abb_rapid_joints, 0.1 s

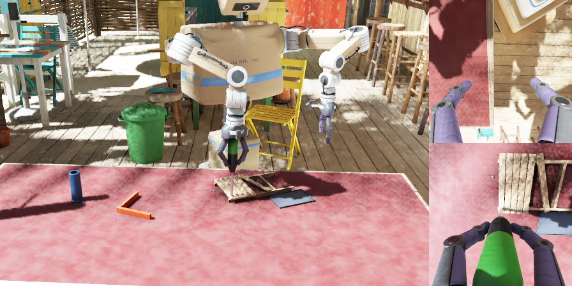R joints 106 23 -124 87 -65 17 70, 430 -253 161, -4 -1 -100, 13 99 -2, 28, tips 0 -23 146, 0 22 146. L joints 100 33 -112 115 -71 0 144, 344 235 151, 0 0 -100, -89 45 0, 100, tips 0 58 146, 0 -58 147. Torso joints 536. Base. Camera 1710 -998 828, -82 43 -37, 46 89 0
T_ROB_R: MoveAbsJ [105.6,23.2,-123.8,86.8,-64.5,16.7,69.9], vmax, fine, tool0;
T_ROB_R: g_MoveTo 28.2;
T_ROB_R: Set_thumb [0.0,-22.9,145.6];
T_ROB_R: Set_index [0.0,21.9,145.9];
T_ROB_L: MoveAbsJ [100.5,32.7,-112.4,114.8,-71.1,0.1,143.7], vmax, fine, tool0;
T_ROB_L: g_MoveTo 99.6;
T_ROB_L: Set_thumb [0.0,58.5,146.4];
T_ROB_L: Set_index [0.0,-57.7,146.9];
Set_torso [536.3];
Set_base [0.0,0.0,0.0];

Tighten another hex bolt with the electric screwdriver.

T_ROB_R: MoveAbsJ [104.9,23.1,-124.0,86.3,-64.1,16.4,69.7], vmax, fine, tool0;
T_ROB_R: g_MoveTo 13.6;
T_ROB_R: Set_thumb [0.0,4.5,133.2];
T_ROB_R: Set_index [0.0,-15.9,125.4];
T_ROB_L: MoveAbsJ [100.5,32.7,-112.4,114.7,-71.1,0.2,143.6], vmax, fine, tool0;
T_ROB_L: g_MoveTo 99.8;
T_ROB_L: Set_thumb [0.0,58.6,146.4];
T_ROB_L: Set_index [0.0,-58.0,146.9];
